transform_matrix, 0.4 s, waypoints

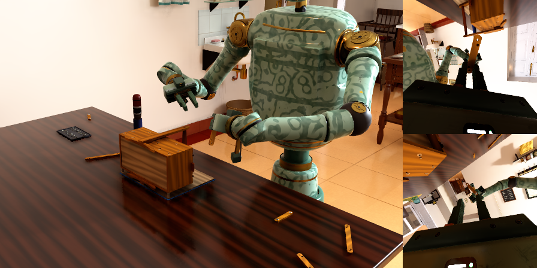R 409 -169 289, 33 90 -30, -89 40 22, 28. L 480 26 291, -34 -91 -25, 84 -42 34, 14. Base. Camera 1425 929 757, -65 -67 -36, -72 70 1
right matrix: -0.315 -0.892 0.325 0.409 -0.199 0.397 0.896 -0.169 -0.928 0.217 -0.302 0.289; gripper: 0.028
left matrix: 0.412 0.844 -0.345 0.480 0.093 -0.415 -0.905 0.026 -0.906 0.341 -0.249 0.291; gripper: 0.014
base: 0.000 0.000 0.000

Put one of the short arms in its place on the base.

right matrix: -0.090 -0.935 0.342 0.447 -0.061 0.348 0.936 -0.084 -0.994 0.063 -0.089 0.306
left matrix: 0.054 0.934 -0.353 0.488 0.017 -0.354 -0.935 0.022 -0.998 0.045 -0.035 0.334; gripper: 0.000
